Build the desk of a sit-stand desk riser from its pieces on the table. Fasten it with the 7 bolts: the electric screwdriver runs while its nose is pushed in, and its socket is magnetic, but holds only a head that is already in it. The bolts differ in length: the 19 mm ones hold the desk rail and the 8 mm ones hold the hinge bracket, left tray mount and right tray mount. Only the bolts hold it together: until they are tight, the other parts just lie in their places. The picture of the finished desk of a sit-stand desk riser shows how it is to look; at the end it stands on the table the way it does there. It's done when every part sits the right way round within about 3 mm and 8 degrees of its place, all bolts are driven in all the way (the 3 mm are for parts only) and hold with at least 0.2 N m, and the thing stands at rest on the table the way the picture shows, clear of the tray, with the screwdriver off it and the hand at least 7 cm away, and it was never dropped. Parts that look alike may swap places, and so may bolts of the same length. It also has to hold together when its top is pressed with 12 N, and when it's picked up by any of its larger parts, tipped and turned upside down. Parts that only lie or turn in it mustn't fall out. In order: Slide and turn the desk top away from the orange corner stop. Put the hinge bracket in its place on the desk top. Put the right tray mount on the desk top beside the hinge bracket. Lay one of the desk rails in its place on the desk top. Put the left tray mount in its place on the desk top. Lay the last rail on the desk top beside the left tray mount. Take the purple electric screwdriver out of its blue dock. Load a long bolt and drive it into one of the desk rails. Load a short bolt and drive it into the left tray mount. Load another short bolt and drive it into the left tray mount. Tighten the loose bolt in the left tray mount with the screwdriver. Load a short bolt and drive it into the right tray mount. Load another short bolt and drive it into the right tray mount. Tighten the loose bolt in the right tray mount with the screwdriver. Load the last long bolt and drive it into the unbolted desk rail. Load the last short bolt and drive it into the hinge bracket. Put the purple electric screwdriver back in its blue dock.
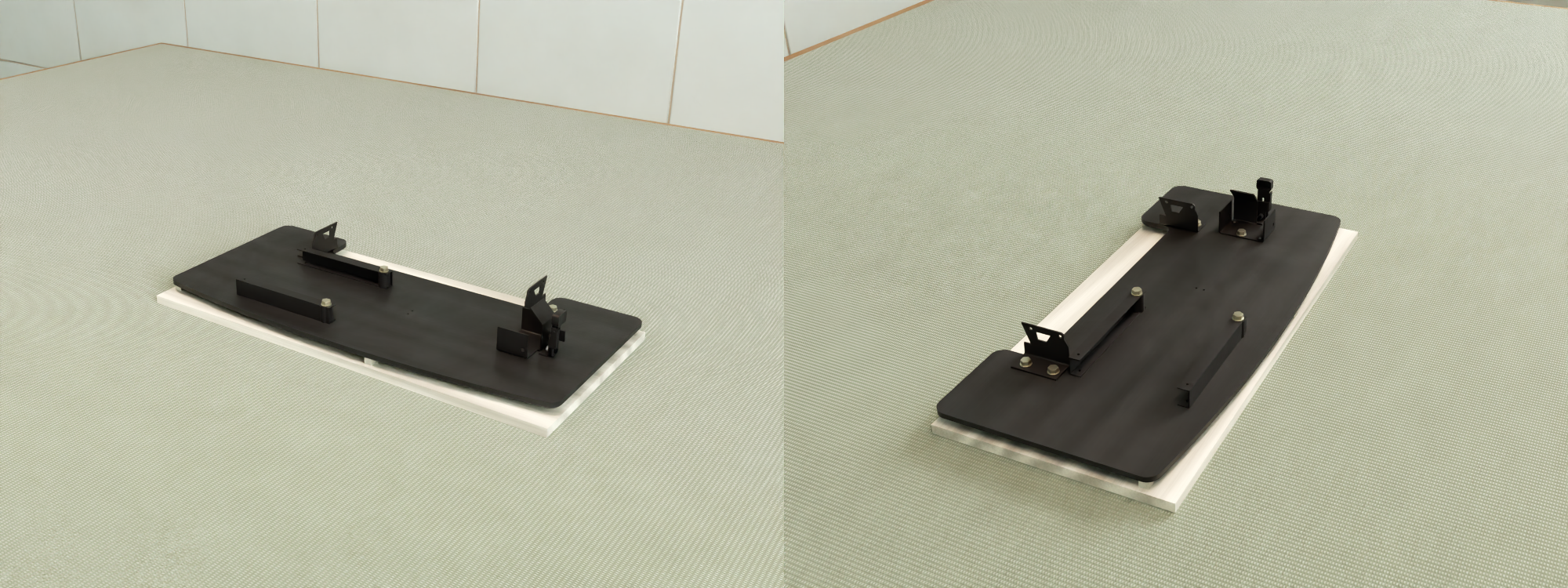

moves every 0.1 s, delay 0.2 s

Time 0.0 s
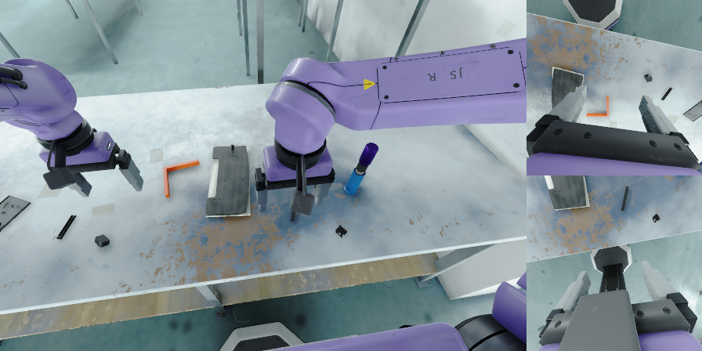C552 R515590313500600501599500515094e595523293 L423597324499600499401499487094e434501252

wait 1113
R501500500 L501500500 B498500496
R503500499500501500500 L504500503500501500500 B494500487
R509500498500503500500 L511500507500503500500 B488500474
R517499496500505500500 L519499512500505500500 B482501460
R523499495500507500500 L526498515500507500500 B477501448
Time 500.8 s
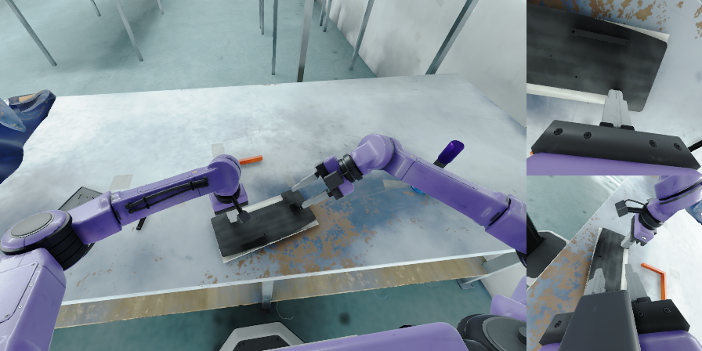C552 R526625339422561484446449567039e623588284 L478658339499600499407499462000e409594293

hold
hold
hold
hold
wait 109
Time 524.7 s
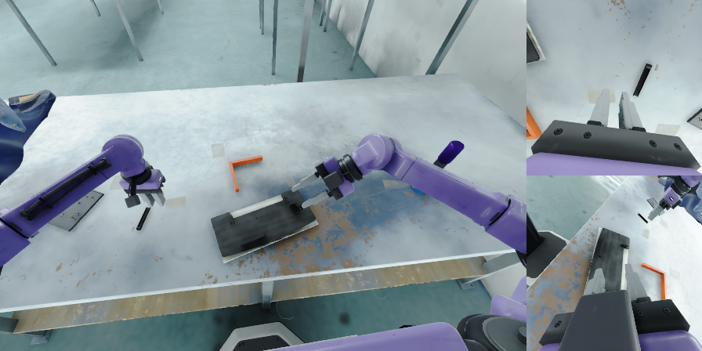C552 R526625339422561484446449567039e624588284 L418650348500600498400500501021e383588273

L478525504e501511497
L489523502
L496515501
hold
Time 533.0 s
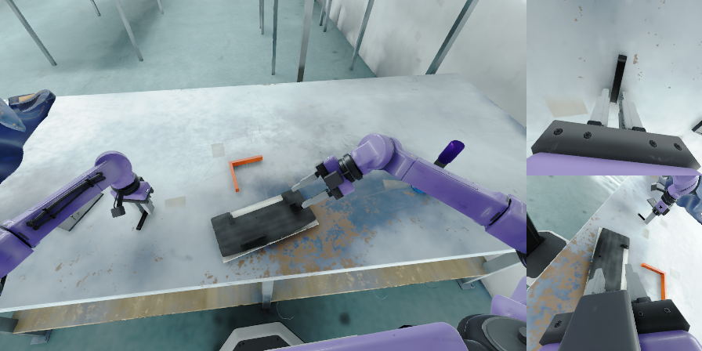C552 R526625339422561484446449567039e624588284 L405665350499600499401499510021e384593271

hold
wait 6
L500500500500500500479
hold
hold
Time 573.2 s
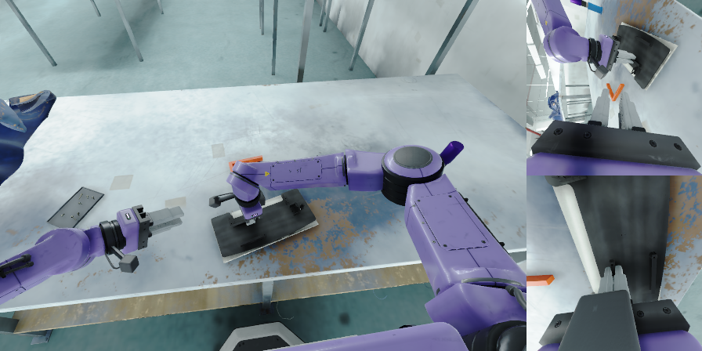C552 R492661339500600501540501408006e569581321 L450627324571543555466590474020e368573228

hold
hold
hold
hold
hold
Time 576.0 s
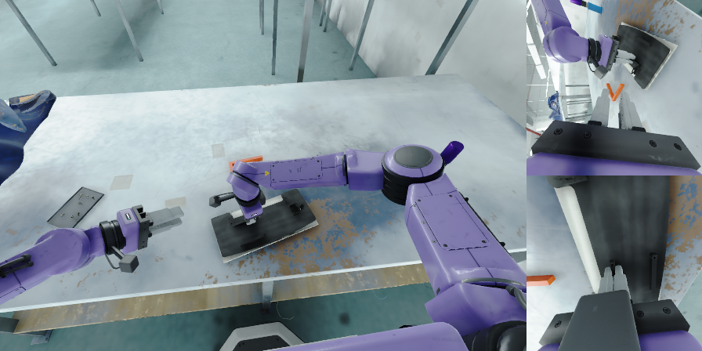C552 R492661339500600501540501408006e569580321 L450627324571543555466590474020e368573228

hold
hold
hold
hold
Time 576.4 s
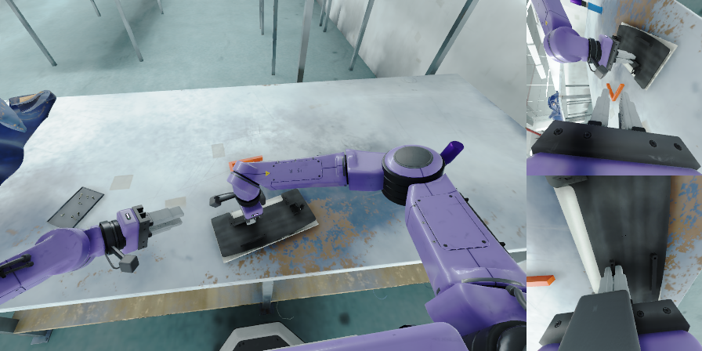C552 R492661339500600501540501408006e569581321 L450627324571543555466590474020e368573228

hold
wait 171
R501500500500500500514
R501500500500500500507
hold
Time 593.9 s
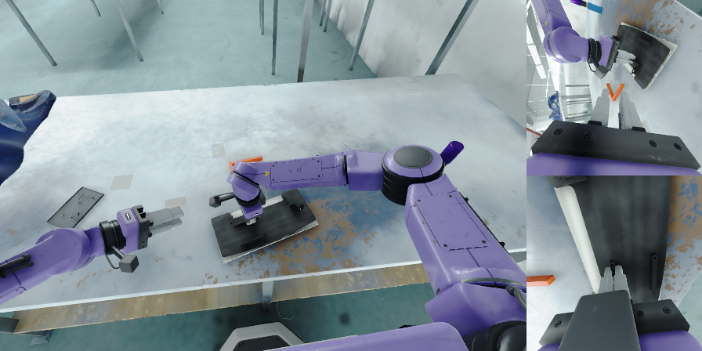C552 R492661339500600501540501408006e569580321 L450627324571543555466590474020e368573228

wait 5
R500499500
R500492500
R500483500
R500470500
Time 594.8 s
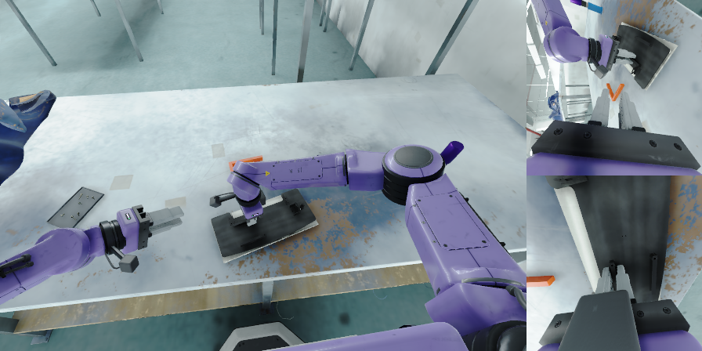C552 R492661339500600501540501408013e569580321 L450627324571543555466590474020e368573228

R501461500500501500500
R512457502500510500500
R526458505500521499500
R540466509499533499500
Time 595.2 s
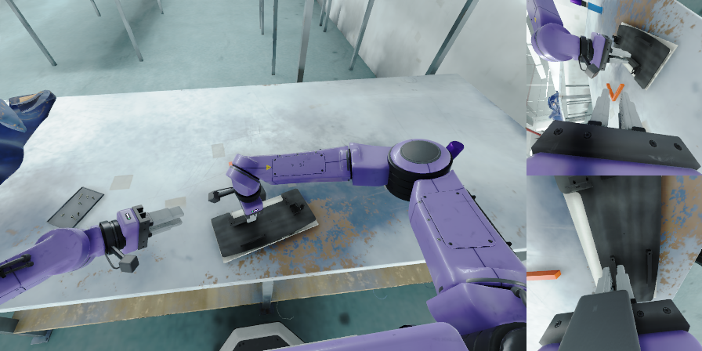C552 R492654339500600501540501408013e570576321 L450627324571543555466590474020e368573228

R548473511499539500500
R551479512499543500500
R552482512500544500500
R552483512500545500500
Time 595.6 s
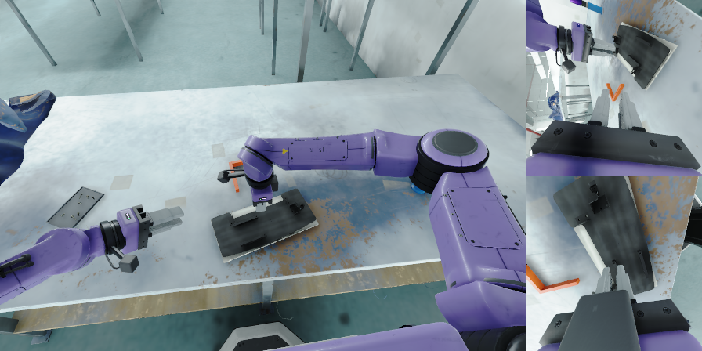C552 R502642342501600501513501401013e580570319 L450627324571543555466590474020e368573228

R552483512500545500500e541499481
R552483511500545500500
R553483511500544499500
R553483510500544499500
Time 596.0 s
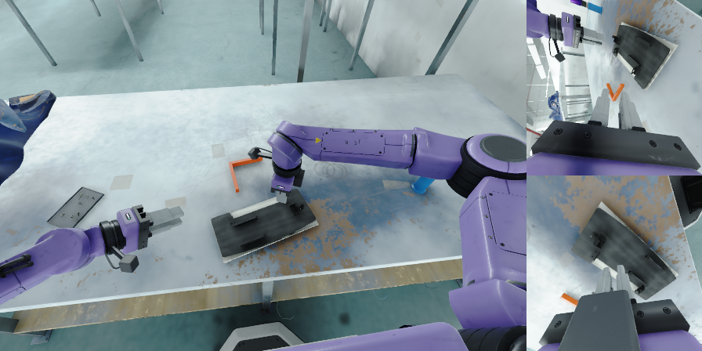C552 R518636346500600501466501406013e595569314 L450627324571543555466590474020e368573228

R553483509499544499500
R552484509499544500500
R551484511500545500500
R550483513500544500500
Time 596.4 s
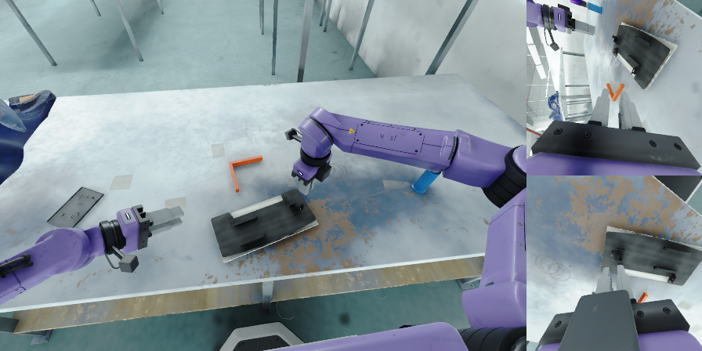C552 R534631349501600501426501433013e606568307 L450627324571543555466590474020e368573228

R551482514500544499500
R552483514500544499500
R553483514500545500500
R552484514500545500500
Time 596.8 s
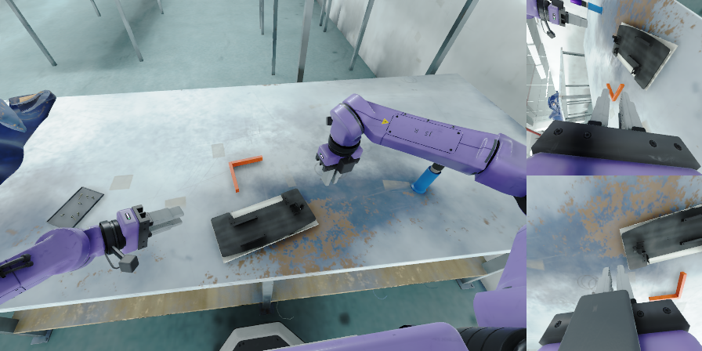C552 R547627353500600500405500469013e614567299 L450627324571543555466590474020e368573228

R552483514500544500500e514502482
R552484512500544500500
R552483512500544499500
R551482511500544500500
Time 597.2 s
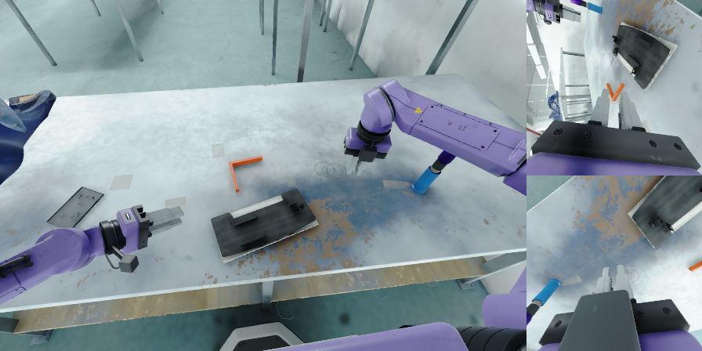C552 R566621358500600500403500523013e620567293 L450626324571543555466590474020e368573228

R551482511499544500500
R551483511500544500500
R551483512500545499540
R551483512500545499540
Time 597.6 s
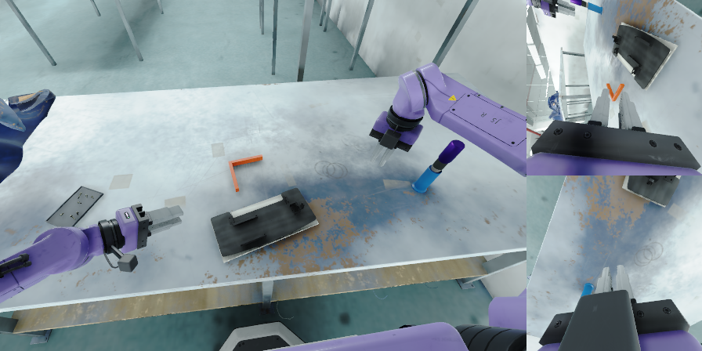C552 R582614362500600500424500565013e624566288 L450626324571543555466590474020e368573228

R551482512500544500537
R551481512500544500500
R551482511500544500500
R551482511500544499500
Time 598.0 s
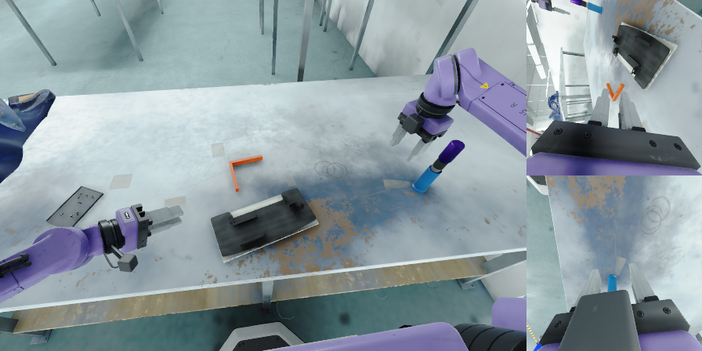C552 R598609366500600501463500593059e625565286 L450626324571543555466590474020e368573228

R551483511500544500500
R551483511500544500500
R552483512500544500500
R552483512500545499500
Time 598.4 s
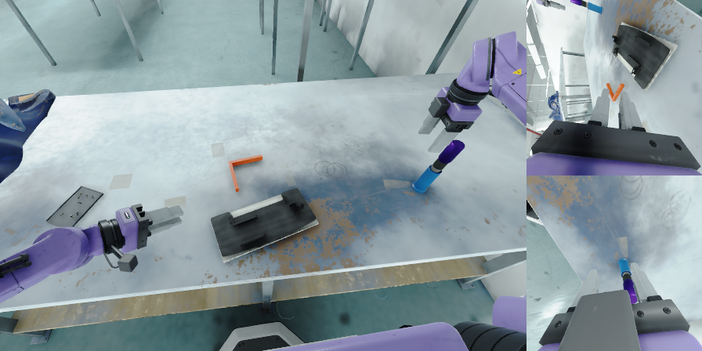C552 R614603369500600500510500599058e624564286 L450626324571543555466590474020e368573228

R551484513500544499500
R546492511500540499500
R540501510500534499500
R528513506500523499500
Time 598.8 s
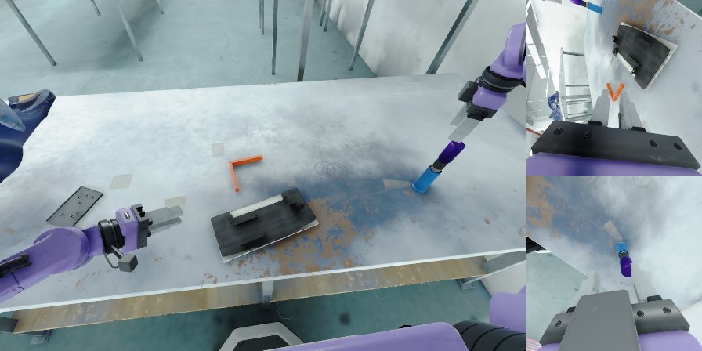C552 R629599373500600500550500587058e621561291 L450626324571543555466590474020e368573228

R515519504
R506518502
hold
hold
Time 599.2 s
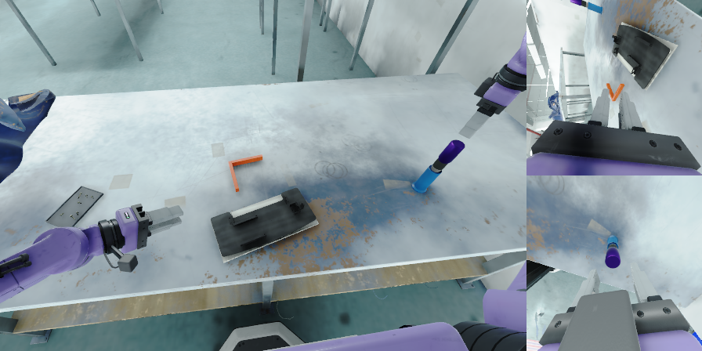C552 R641600375500600500578500563058e617561296 L450626324571543555466590474020e368573228

R500501500500500500500
hold
hold
hold
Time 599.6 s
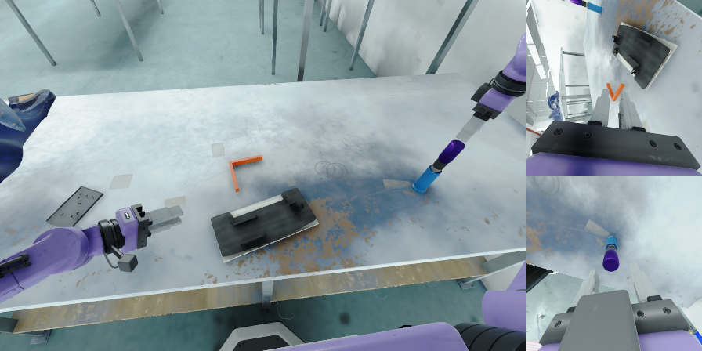C552 R641603376500600500578499562058e618562296 L450626324571543555466590474020e368573228

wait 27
R499501500
R498507498
R496514497
R496524496
R496532496
R498538498
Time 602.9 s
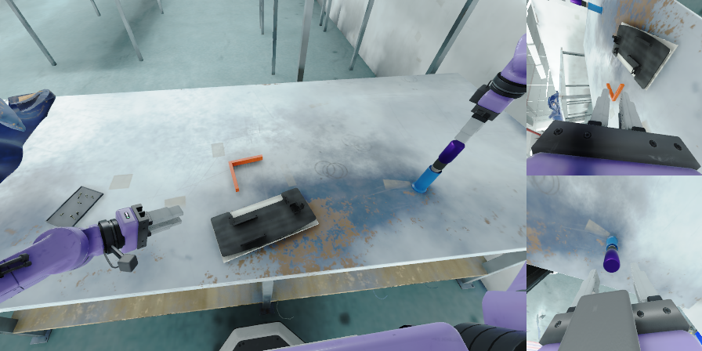C552 R641604375500600500578499562058e618563295 L450626324571543555466590474020e368573228

R499542499
R501544500
R501544500
R501538499
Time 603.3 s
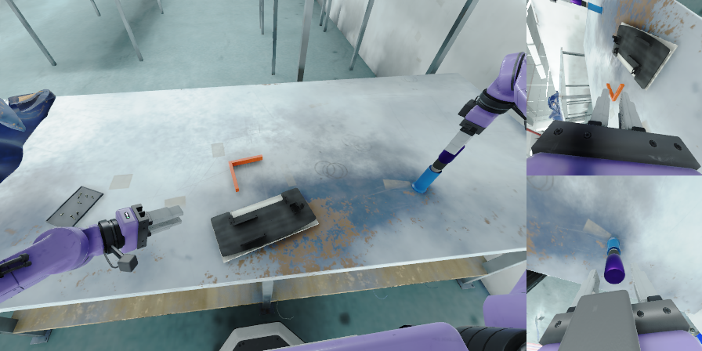C552 R640613375501600500578500562058e620567293 L450626324571543555466590474020e368573228

R500530499
R500519499
hold
R500504500
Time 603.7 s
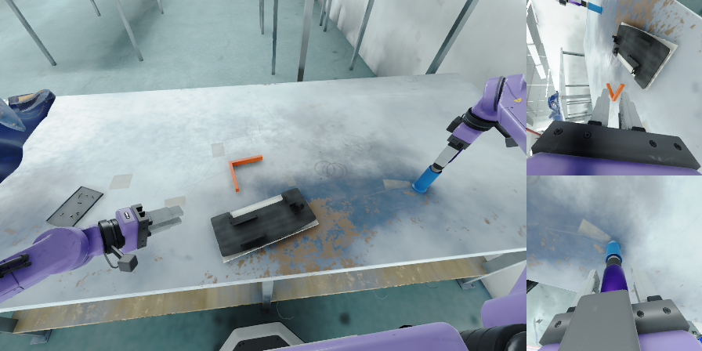C552 R640627375500600500578500562058e621571292 L450626324571543555466590474020e368573228

hold
hold
hold
hold
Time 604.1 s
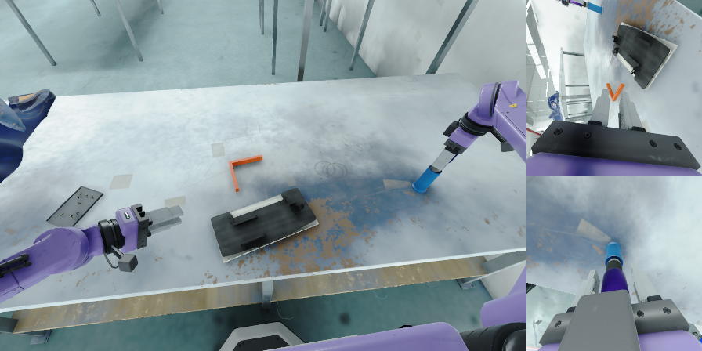C552 R640630375500600500578500562058e621572292 L450626324571543555466590474020e368573228

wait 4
R500502500
R500504500
R500507499
R499508499
R499507499
R500500500
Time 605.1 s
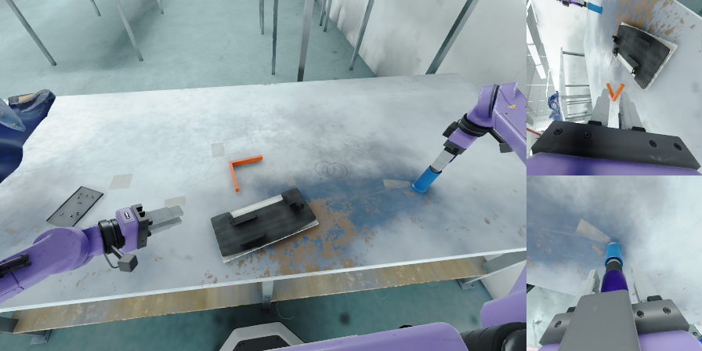C552 R640631375500600500578500562058e621572293 L450626324571543555466590474020e368573228

hold
hold
hold
hold
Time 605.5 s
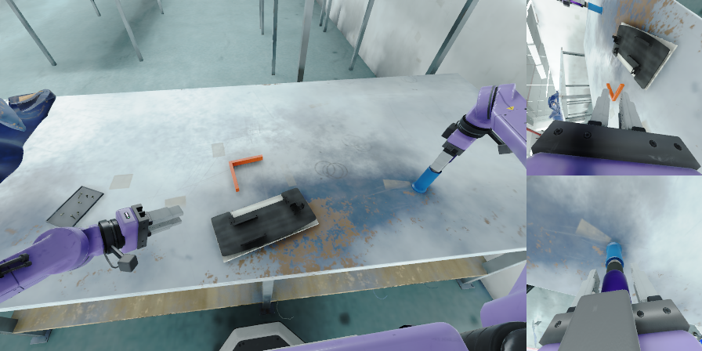C552 R640632375500600500578499562058e621573293 L450626324571543555466590474020e368573228

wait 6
R500500500500500500460
R500500500500500500460
R500500500500500500460
hold
hold
hold
R500500500500500500460
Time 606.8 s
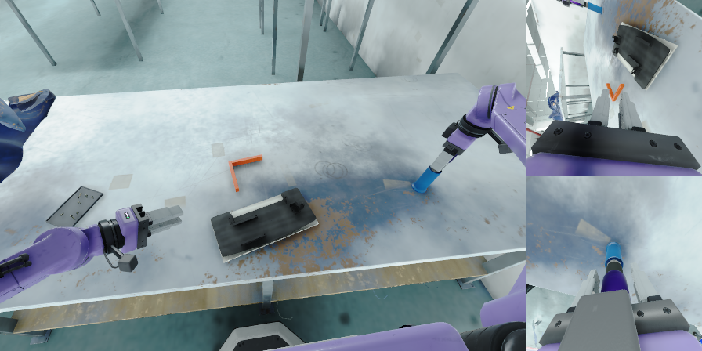C552 R640632375500600500578500562056e621573292 L450626324571543555466590474020e368573228

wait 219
R500497500
R500489500
R500476500
R500460500
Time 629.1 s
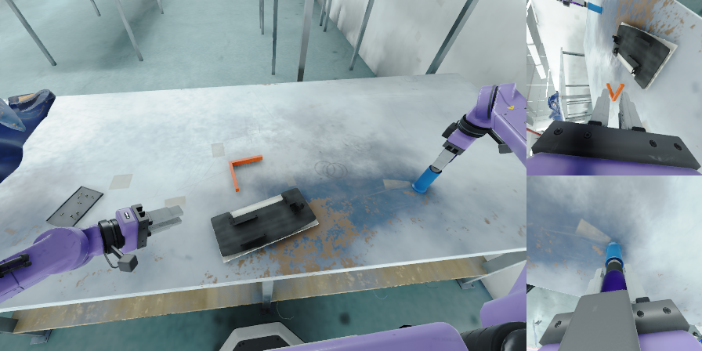C552 R640632374500600500578500562037e621573292 L450626324571543555466590474020e368573228

R500447499
R499440500
R499437500
R498437500
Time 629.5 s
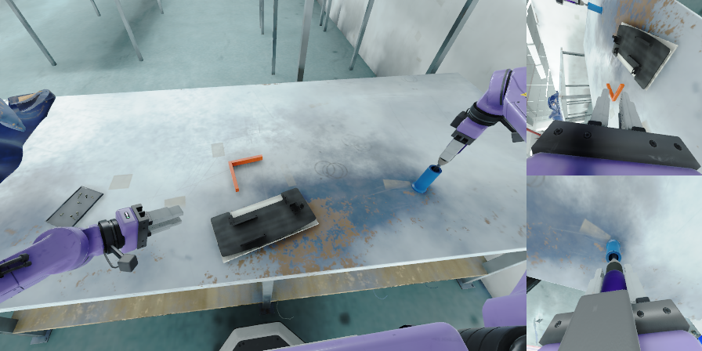C552 R640622374500600500578499562037e621569292 L450626324571543555466590474020e368573228

R491441497
R477453489
R461466481
R449480475
